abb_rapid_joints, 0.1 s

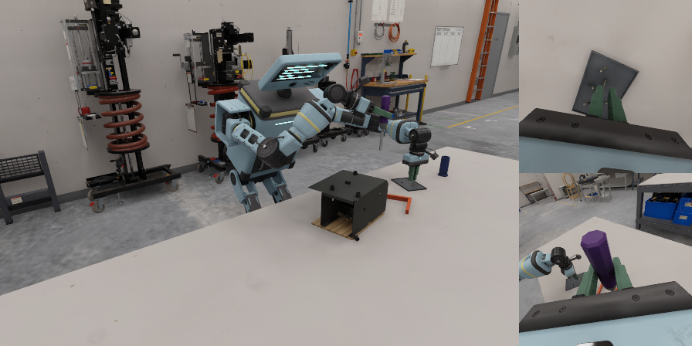R joints 106 5 -42 89 -126 68 11, 619 97 403, 54 76 -38, 82 -58 0, 28. L joints 93 59 -63 82 -104 93 6, 546 447 45, -3 0 -100, -23 -97 1, 10. Torso joints 363. Base. Camera 1352 -924 624, -79 50 -35, 54 84 -4
T_ROB_R: MoveAbsJ [105.9,5.0,-41.8,89.3,-125.6,68.1,11.1], vmax, fine, tool0;
T_ROB_R: g_MoveTo 27.7;
T_ROB_L: MoveAbsJ [92.8,58.7,-63.0,81.7,-103.7,92.7,6.3], vmax, fine, tool0;
T_ROB_L: g_MoveTo 10.2;
Set_torso [362.9];
Set_base [0.0,0.0,0.0];

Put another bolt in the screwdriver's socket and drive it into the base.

T_ROB_R: MoveAbsJ [105.9,5.0,-41.8,89.3,-125.5,68.1,11.1], vmax, fine, tool0;
T_ROB_R: g_MoveTo 0.0;
T_ROB_L: MoveAbsJ [92.4,57.6,-63.6,79.7,-104.5,92.8,6.4], vmax, fine, tool0;
Set_base [-0.1,0.1,0.0];
